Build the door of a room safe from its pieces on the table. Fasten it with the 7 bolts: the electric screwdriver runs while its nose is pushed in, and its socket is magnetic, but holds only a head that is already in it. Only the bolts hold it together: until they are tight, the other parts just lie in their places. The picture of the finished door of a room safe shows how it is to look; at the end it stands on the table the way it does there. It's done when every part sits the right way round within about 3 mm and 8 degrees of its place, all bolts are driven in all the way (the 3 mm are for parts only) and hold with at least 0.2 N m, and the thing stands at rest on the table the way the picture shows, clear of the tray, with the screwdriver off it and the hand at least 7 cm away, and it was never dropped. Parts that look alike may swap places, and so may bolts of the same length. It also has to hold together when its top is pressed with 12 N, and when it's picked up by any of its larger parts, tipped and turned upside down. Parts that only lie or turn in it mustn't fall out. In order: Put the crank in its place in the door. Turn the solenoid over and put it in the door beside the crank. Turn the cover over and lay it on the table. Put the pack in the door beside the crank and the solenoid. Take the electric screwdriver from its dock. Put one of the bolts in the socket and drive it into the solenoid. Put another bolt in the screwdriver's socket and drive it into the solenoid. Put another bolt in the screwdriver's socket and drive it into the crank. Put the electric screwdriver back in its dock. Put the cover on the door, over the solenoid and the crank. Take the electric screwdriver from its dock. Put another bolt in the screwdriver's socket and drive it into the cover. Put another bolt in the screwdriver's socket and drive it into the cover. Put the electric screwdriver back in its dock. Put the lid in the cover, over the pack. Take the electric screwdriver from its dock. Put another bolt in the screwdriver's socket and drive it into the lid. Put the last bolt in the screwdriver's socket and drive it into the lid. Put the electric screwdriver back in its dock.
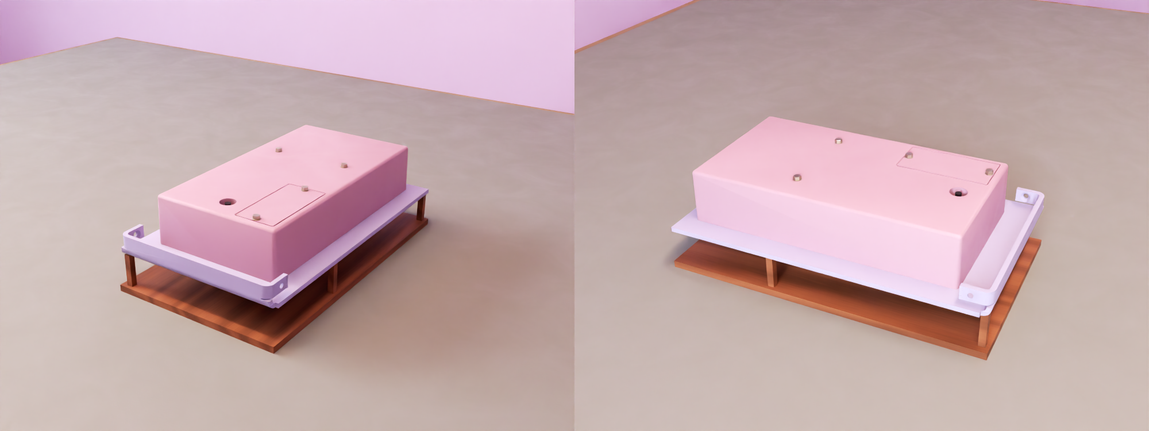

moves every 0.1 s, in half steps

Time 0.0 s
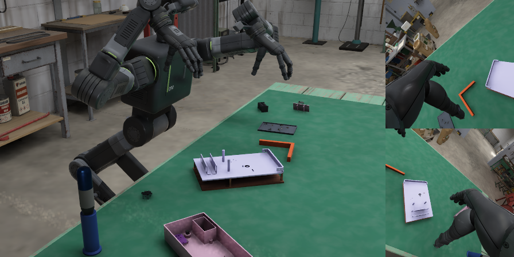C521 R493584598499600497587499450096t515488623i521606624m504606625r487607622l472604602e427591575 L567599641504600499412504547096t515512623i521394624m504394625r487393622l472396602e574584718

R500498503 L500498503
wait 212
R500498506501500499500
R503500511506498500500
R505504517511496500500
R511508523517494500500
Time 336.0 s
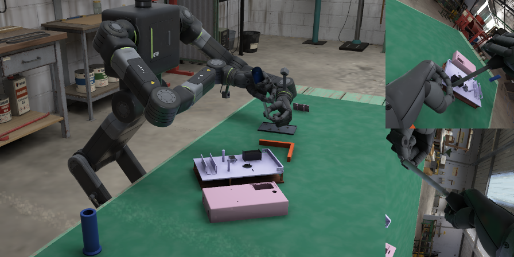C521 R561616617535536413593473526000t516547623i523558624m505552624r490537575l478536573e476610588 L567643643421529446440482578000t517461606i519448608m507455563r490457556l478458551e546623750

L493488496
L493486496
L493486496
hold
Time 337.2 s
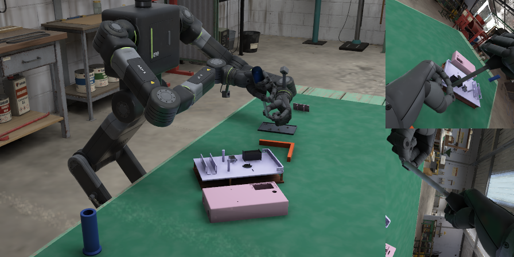C521 R561615617535536414593473526000t516547623i523558624m505552624r490537575l477536573e476610588 L566642642421529446440481578000t517461606i519448607m507455563r490457556l478458551e546623751

L494488494
L496488496
L496488496
hold
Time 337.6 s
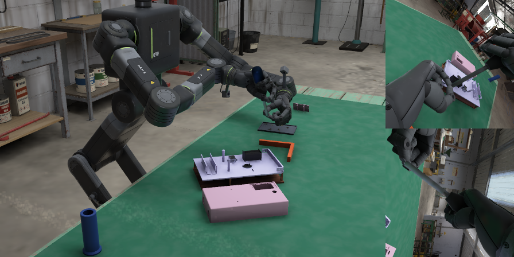C521 R561615617535537414593473526000t516547623i523558624m505552624r490537575l477536573e476610588 L566641642421529446440481578000t517460606i519449607m507455563r490457556l478458551e546623750

hold
hold
hold
L496490496
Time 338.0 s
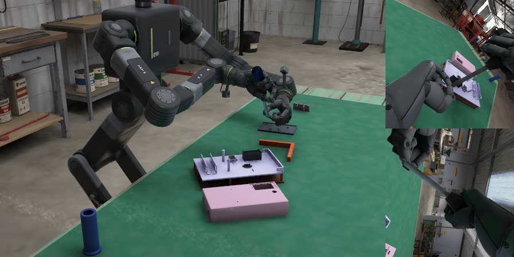C521 R561615617535537414593473526000t516547623i523558624m505552624r490537575l477536573e476610588 L566641642421529446440481578000t517461606i519449607m507455563r490457556l478458551e546623750

L497494497
L499498499t502491495i502508496
L497500500t500499499i500501499
L497500500t500501500i500499500
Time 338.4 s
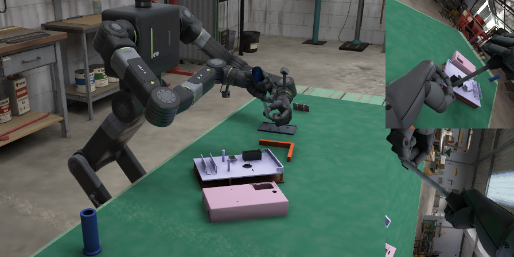C521 R561615617535536414593473526000t516547623i523558624m505552624r490537575l477536573e476610588 L566642643421529446440482578000t517461606i519448608m507455563r490457556l478458551e546623750

Lt500502500i500498500
Lt500503500i500497500
Lt500503500i499497500
Lt500504500i499492500m500501503r500502502l500501502
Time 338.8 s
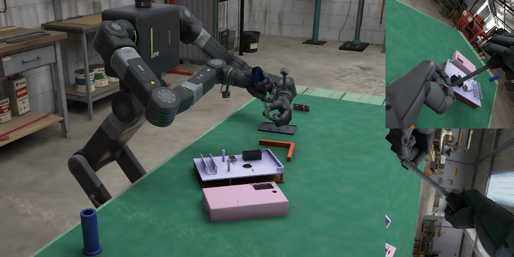C521 R561615617535536413593473526000t516547623i523558624m505552624r490537575l477536573e476610588 L566643643421529446440482578000t517464606i519446607m507455563r490457556l478458551e546623750

Li499492501r500501503
L497496500t500501501m500502508r500502507l501502505
Li500499501m500501507l500501504
Li500501500m500500506r500500504l500500503
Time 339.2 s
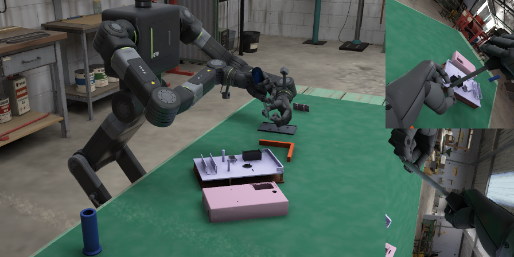C521 R561616617534536413593473526000t516547623i523558624m505552624r490537575l477536573e476610589 L566642642421529446440482578003t517466607i518439608m507457571r490459563l478460556e546623750

Lm500499504r500500502l500500502
Lr500500502
Ll500500502
Ll500500501
Lr500501501l500501502
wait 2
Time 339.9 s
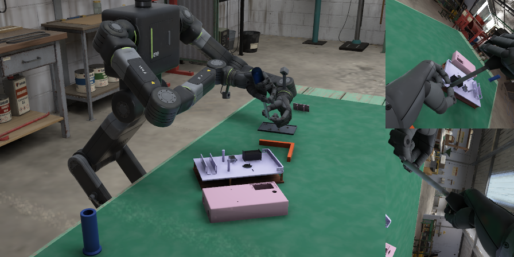C521 R561616617534536413593473526000t516547623i523558624m505552624r490537575l477536573e476610589 L566642643421529446440482578002t517465607i518440608m507456574r490460566l478461560e546623750

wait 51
Ri500499500
hold
Rt499505498
hold
hold
hold
hold
hold
hold
hold
hold
hold
hold
hold
hold
hold
Ri499498499
hold
Rt500505498
hold
hold
hold
hold
hold
Rt499505498
hold
hold
hold
hold
hold
hold
hold
hold
R496492498 L500498503
R493484496 L508498509
R485472487499500501500 L521500522501498499500
R471466472490500510500 L535502539507490496500
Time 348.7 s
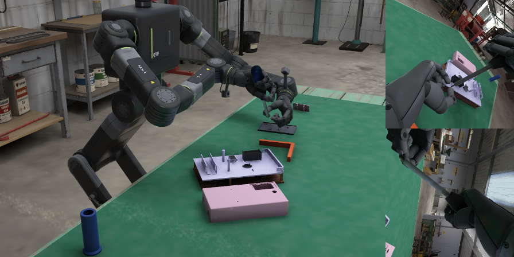C521 R560614616534535413593474526000t516548622i523558624m505552624r490537575l477536573e475609588 L568642644421529446440482578002t517465607i518440608m507456574r490460566l478461560e546623751

R453466454480500517500e475464457 L544508560517480492500
R432476435467500526500 L546508586527466488500
R421490426460500530500 L544508601534456484500e499440623
R420514428461502532500 L537506605539448480500
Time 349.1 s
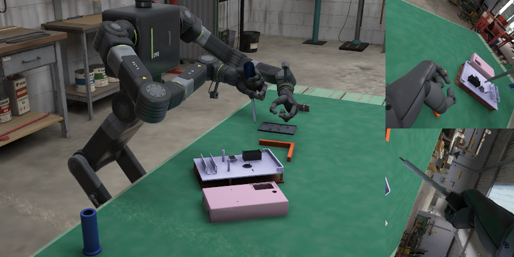C521 R549609605531521407595493530000t516548622i523558624m505552624r490537575l477536573e467602577 L578645659436544437424475561002t517465607i518440608m507456574r490460566l478461560e546616768

R432534438467502526500 L533506598540446478500
R454552455477500519500 L529506591541446480500
R477556473487500512500e469506491 L529508588543446478500
R492556491 L528512590543444478500
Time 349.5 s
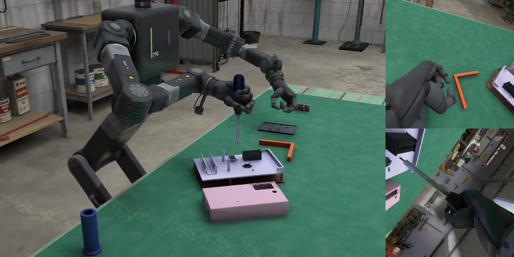C521 R539618595528508404595512529000t516548622i523558624m505552624r490537575l477536573e456602572 L585647679468570436405476522002t517465607i518440608m507456574r490460566l478461560e544602786

R497552500 L528518593543444478500
R497542503 L529522594543442478500
R497526500 L529528588541446480500
R499512499 L526538583536452482500
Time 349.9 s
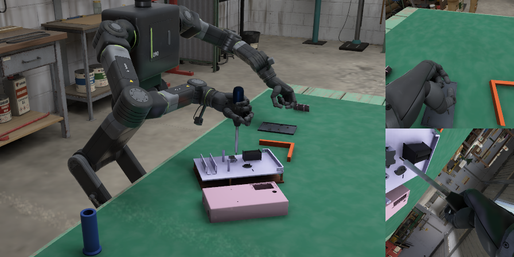C521 R539626595528508404595513529000t516548622i523558624m505552624r490537575l477536573e455605573 L592652697500588452402490481002t517465607i518440608m507456574r490460566l478461560e541601790

L521550574531458487500
L512556550521470491500
L505556528514482495500
R497496500 L503546511
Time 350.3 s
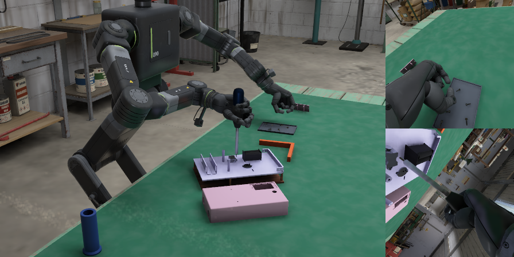C521 R539627595528508404595513529000t516548622i523558624m505552624r490537575l477536573e455605574 L595662709516593468408502460002t517465607i518440608m507456574r490460566l478461560e540606789

L498534504
L499518501
hold
hold
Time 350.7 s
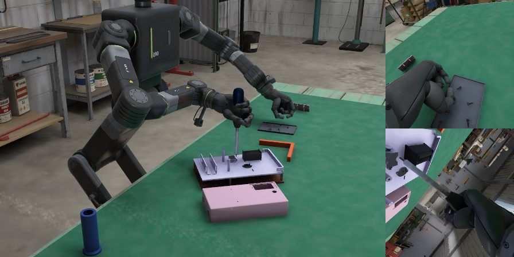C521 R539627595528508404595513529000t516548622i523558624m505552624r490537575l477536573e455605574 L595667709516594469409502459002t517465607i518440608m507456574r490460566l478461560e539608788

L499498499
hold
Rt498505498
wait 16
Ri500499500
hold
hold
Ri500498499
hold
hold
hold
hold
hold
hold
hold
Rt499505498
hold
R497500500500500500500
R496504501
R497508503497500500500
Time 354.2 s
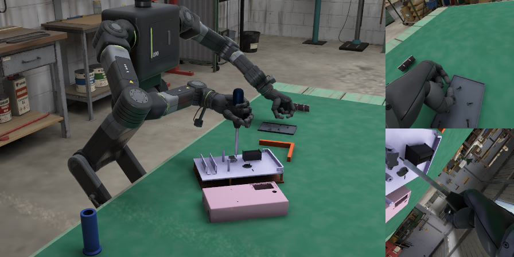C521 R538628595528507404595513529000t516548622i523558624m505552624r490537575l477536573e455606574 L595667709516594469409502459002t517465607i518440608m507456574r490460566l478461560e539608788

R497508503
R497506500
R496504498
hold
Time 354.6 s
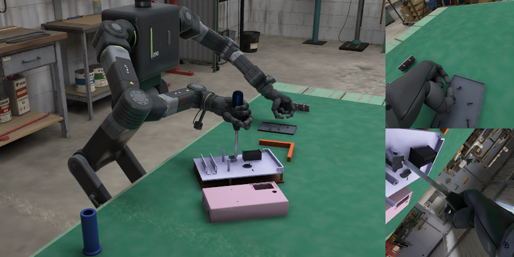C521 R538629595528506404595513528000t516548622i523558624m505552624r490537575l477536573e455607574 L595667709516594469409502459002t517465607i518440608m507456574r490460566l478461560e539608788

hold
R497498500
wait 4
R499498499
R499500499
hold
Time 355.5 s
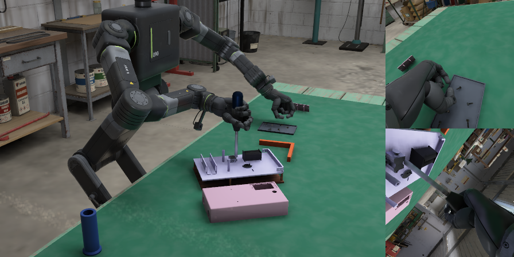C521 R538630595528506404595513528000t516548622i523558624m505552624r490537575l477536573e455607574 L595667709516594469409502459002t517465607i518440608m507456574r490460566l478461560e539608788

R497500500
R497500500
hold
R497500500
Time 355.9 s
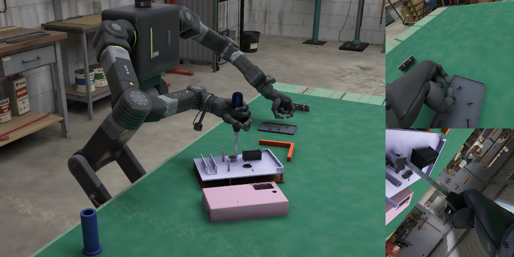C521 R538630595528506404595513528000t516548622i523558624m505552624r490537575l477536573e455607574 L595667709516594469409502459002t517465607i518440608m507456574r490460566l478461560e539608788

R497502500
hold
R497500500
R497500500
R499502499
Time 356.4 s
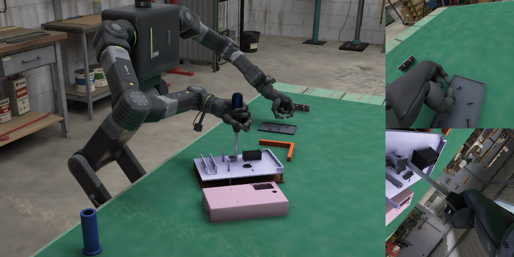C521 R538631595528506404595513528000t516548622i523558624m505552624r490537575l477536573e454607575 L595667709516594469409502459002t517465607i518440608m507456574r490460566l478461560e539608788

hold
Rt500505498
hold
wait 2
Re455572532
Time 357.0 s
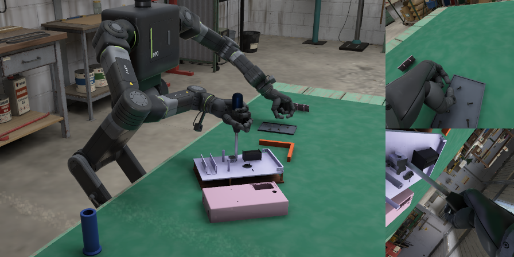C521 R538631595528507404595513529000t516548622i523559624m505552624r490537575l477536573e454607574 L595667709516594469409502459002t517465607i518440608m507456574r490460566l478461560e539608788

R497500500
R494498497
R500494500
R506498497
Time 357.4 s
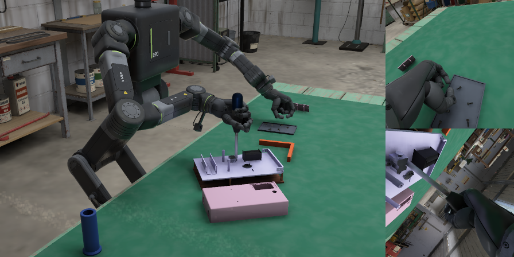C521 R538631595528506404595513528000t516548622i523559624m505552624r490537575l477536573e449616578 L595667709516594469409502459002t517465607i518440608m507456574r490460566l478461560e539608788

R506500497
hold
R497498497
R492498500
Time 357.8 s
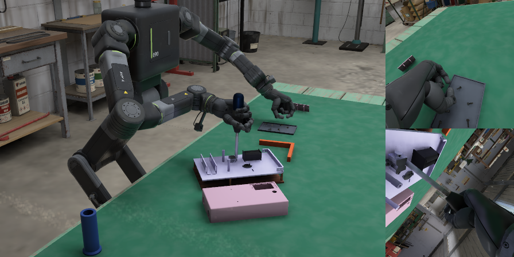C521 R539631594528507404595514529000t516548622i523559624m505552624r490537575l477536573e449616578 L595667709516594469409502459002t517465607i518440608m507456574r490460566l478461560e539608788

R489498500
hold
R497498500
R503498503
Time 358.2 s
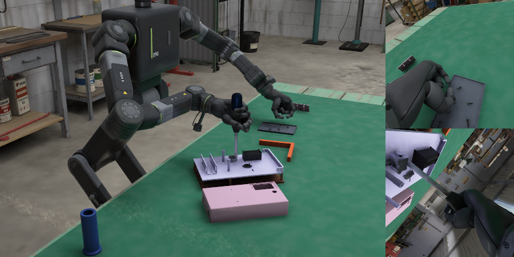C521 R538631595528506404595513528000t516548622i523559624m505552624r490537575l477536573e448616578 L595667709516594469409502459002t517465607i518440608m507456574r490460566l478461560e539608788

R506498506
hold
R501498501
R497498494
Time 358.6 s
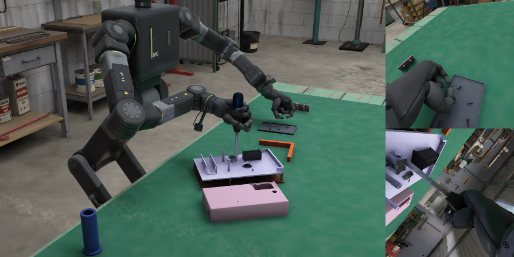C521 R539631595528506404595514528000t516548622i523559624m505552624r490537575l477536573e449617579 L595667709516594469409502459002t517465607i518440608m507456574r490460566l478461560e539608788

R499498490r500503491
R497498491
R497498497
R493498504
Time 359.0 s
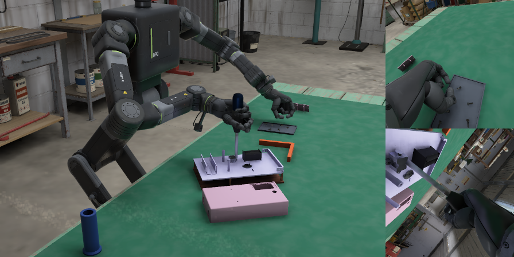C521 R538631594528507404595513529000t516548622i523559624m505552624r490537575l478536573e449616578 L595667709516594469409502459002t517465607i518440608m507456574r490460566l478461560e539608788

R493498507
R493500507
R497500503
R500500500
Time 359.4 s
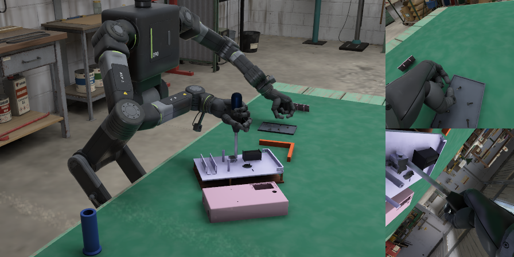C521 R538631595528506404595513528000t516548622i523559624m505552624r490537575l477536573e448617579 L595667709516594469409502459002t517465607i518440608m507456574r490460566l478461560e539608788

R503500497
hold
hold
hold
hold
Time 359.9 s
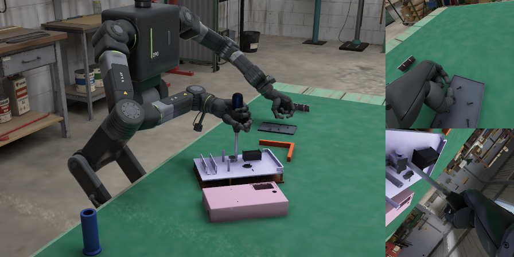C521 R538631595528506404595513528000t516548622i523559624m505552624r490537575l477536573e449617578 L595667709516594469409502459002t517465607i518440608m507456574r490460566l478461560e539608788

Re434612591
hold
R493504493
R494504494
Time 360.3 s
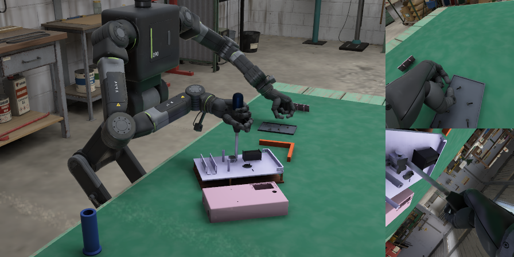C521 R538631595528507404595514529000t516548622i523559624m505552624r490537575l477536573e441630590 L595667709516594469409502459002t517465607i518440608m507456574r490460566l478461560e539608788

hold
R500504497
R500504497
R499506499
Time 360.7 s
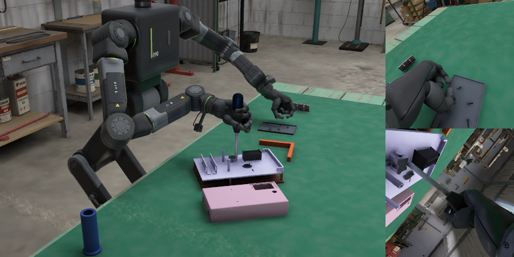C521 R538631594528507404595513529000t516548622i523559624m505552624r490537575l477536573e440630590 L595667709516594469409502459002t517465607i518440608m507456574r490460566l478461560e539608788

hold
hold
hold
R499506499
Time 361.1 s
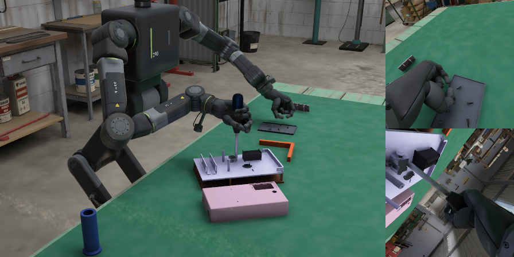C521 R538632594528507404595513529000t516548622i523559624m505552624r490537575l477536573e440631590 L595667709516594469409502459002t517465607i518440608m507456574r490460566l478461560e539608788

hold
R499506499
hold
R499506499
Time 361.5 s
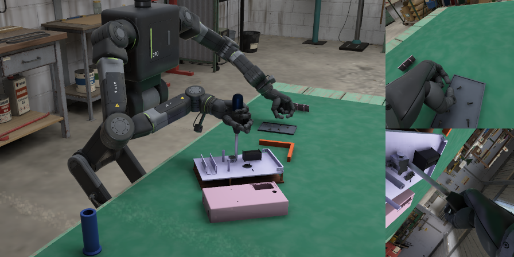C521 R538632594528507404595513529000t516548622i523559624m505552624r490537575l477536573e440631590 L595667709516594469409502459002t517465607i518440608m507456574r490460566l478461560e539608788

hold
R499506499
R499506499
hold
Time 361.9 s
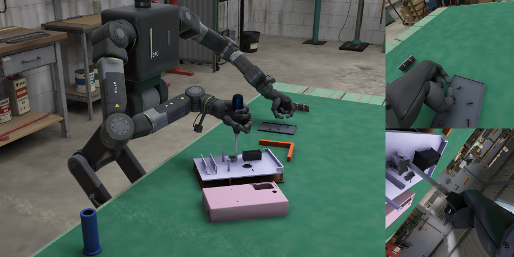C521 R538632594528507404595513529000t516548622i523559624m505552624r490537575l477536573e440631590 L595667709516594469409502459002t517465607i518440608m507456574r490460566l478461560e539608788

R499506499
hold
R499506499
hold
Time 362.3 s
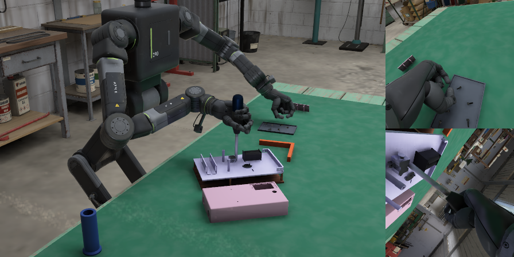C521 R538632594528507404595513529000t516548622i523559624m505552624r490537575l477536573e440631590 L595667709516594469409502459002t517465607i518440608m507456574r490460566l478461560e539608788

R499506499
hold
R499506499
hold
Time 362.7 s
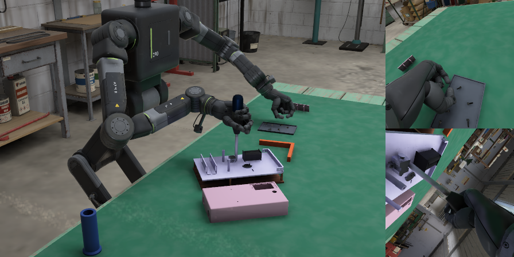C521 R538633594528507404595513529000t516548622i523559624m505552624r490537575l477536573e440631590 L595667709516594469409502459002t517465607i518440608m507456574r490460566l478461560e539608788

R499506499
hold
hold
R499506499
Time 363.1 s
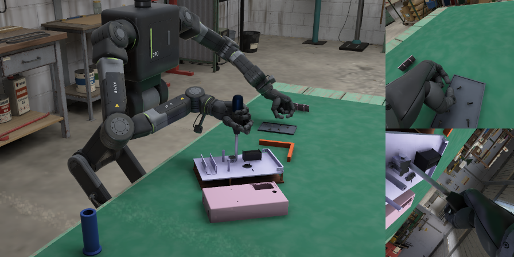C521 R538633594528507404595513529000t516548622i523559624m505552624r490537575l477536573e440631590 L595667709516594469409502459002t517465607i518440608m507456574r490460566l478461560e539608788

hold
hold
R499506499
hold
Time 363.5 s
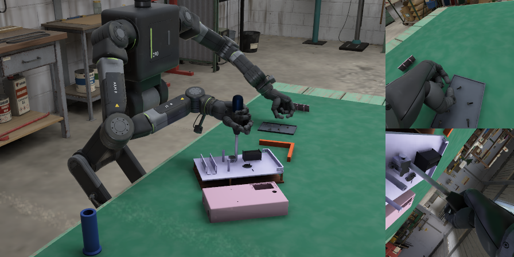C521 R538633594528507404595513529000t516548622i523559624m505552624r490537575l477536573e440631590 L595667709516594469409502459002t517465607i518440608m507456574r490460566l478461560e539608788

hold
R499506499
hold
hold
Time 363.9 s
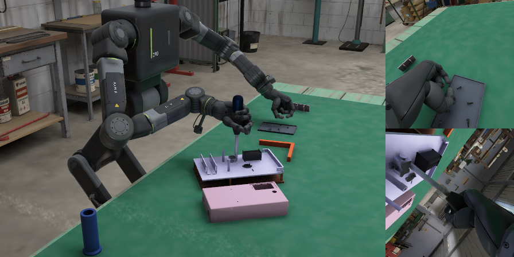C521 R538633594529507404595513529000t516548622i523559624m505552624r490537575l477536573e440631590 L595667709516594469409502459002t517465607i518440608m507456574r490460566l478461560e539608788

hold
hold
hold
Re450596645
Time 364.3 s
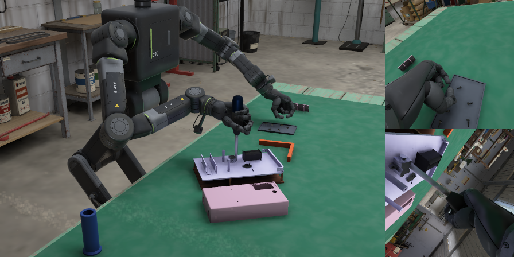C521 R539633594528507404595513529000t516548622i523559624m505552624r490537575l477536573e440631590 L595667709516594469409502459002t517465607i518440608m507456574r490460566l478461560e539608788

R499500499
R492498497i500499500
R493484501
R497482503
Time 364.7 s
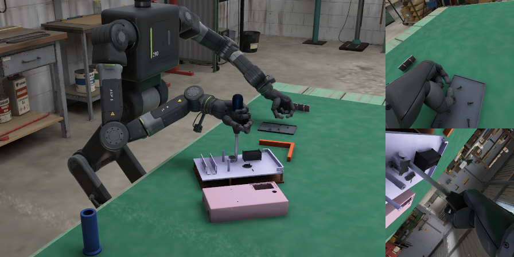C521 R538632595528506404595514529000t516548622i523559624m505552624r490537575l477536573e434643608 L595667710516594469409502459002t517465607i518440608m507456574r490460566l478461560e539608788

R496480501
R496486501i499498499
R497492500
hold
Ri500498500
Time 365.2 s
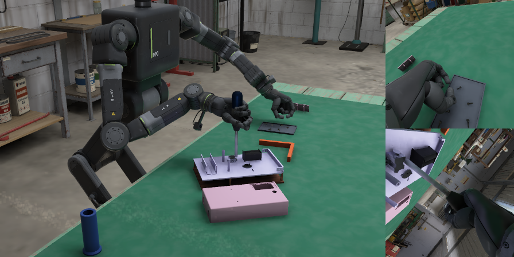C521 R538630595528506404595513528000t516548622i523559624m505552624r490537575l477536573e435643608 L595667709516594469409502459002t517465607i518440608m507456574r490460566l478461560e539608788

hold
hold
hold
hold
hold
hold
hold
hold
hold
hold
hold
hold
hold
hold
hold
hold
hold
hold
hold
hold
hold
hold
hold
hold
Rt499504499i500497499
hold
hold
Rt499505498
Rm500496499
hold
hold
hold
hold
hold
hold
hold
Rt500505498
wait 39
L499498499
L499506493
L500516486501502499500
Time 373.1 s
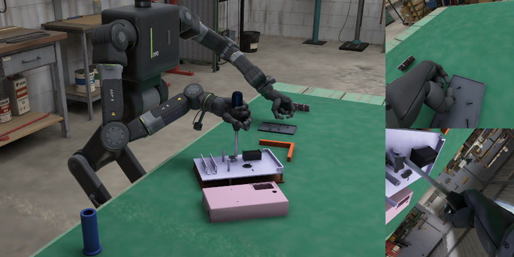C521 R538630595528506404595513528000t517548623i524559624m505551625r490537575l477536573e435643608 L595668709516594469409502459002t517465607i518440608m507456574r490460566l478461560e539608787

L505528482501504499500
L507534482501506499500
L505532487
L502522493
